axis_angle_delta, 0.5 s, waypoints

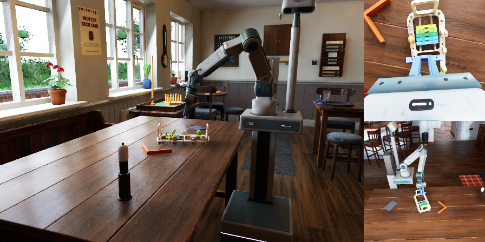R 320 -423 176, 8 -25 -97, -96 -30 0, 17. Base. Camera 1813 111 444, -92 -34 -19, -35 94 0

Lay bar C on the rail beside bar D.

position: -1.0 2.0 -9.2; rotation: -0.95 -0.30 0.03 34.1; gripper: 1.4
